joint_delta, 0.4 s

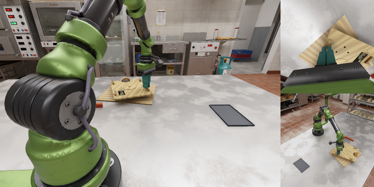R joints 25 42 8 82 -24 65 -81, 471 -173 58, 0 0 -100, -74 67 0, 6. Camera -174 -122 314, 90 -2 -43, -3 -100 -1

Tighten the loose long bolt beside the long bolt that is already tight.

R449504420487563507809501
